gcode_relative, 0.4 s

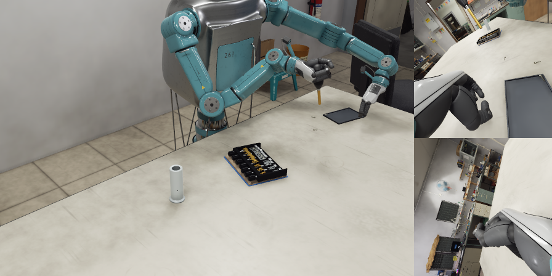R 576 38 317, 73 62 28, 67 -61 -42, 0, tips 36 63 103, 20 34 72, 5 33 71. L 555 310 38, -17 -6 -98, -32 95 -1, 2, tips 18 -34 106, 18 -60 108, 6 -44 74. Base. Camera 1350 -1232 823, -65 58 -48, 67 75 0

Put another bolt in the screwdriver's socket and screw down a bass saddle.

T2 G91 G1 X-17.7 Y-13.0 Z0.9 A-0.2 B0.0 C-27.5 S1.8
